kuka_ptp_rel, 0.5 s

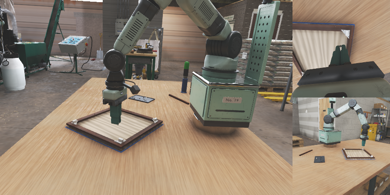R joints -36 53 -15 99 24 33 28, 449 179 90, -3 0 -100, 39 92 -1, 6. Camera 373 879 396, -4 -96 -29, -100 3 5

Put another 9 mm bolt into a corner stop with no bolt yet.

PTP_REL {A1 1.77, A2 6.08, A3 2.95, A4 -8.38, A5 0.74, A6 5.71, A7 -0.17}
GRIP(0.1)
